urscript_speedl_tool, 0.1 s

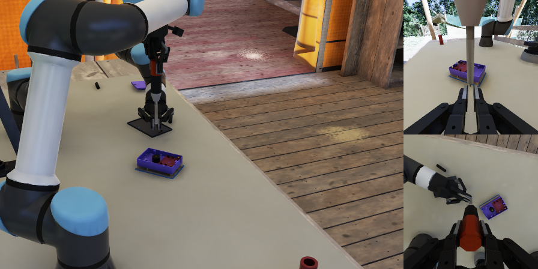R -122 577 1614, 0 100 1, 56 1 -83, 32. L -124 798 1640, 8 26 -96, -100 0 -8, 10. Camera 876, 2 45 89, 100 -4 0

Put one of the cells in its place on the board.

speedl(in_tool([0.000, 0.051, -0.035, 0.00, 0.00, 0.00]), a=5) # right
rq_move(187) # right
speedl(in_tool([0.005, 0.004, -0.037, 0.03, -0.20, -0.19]), a=5) # left
rq_move(205) # left
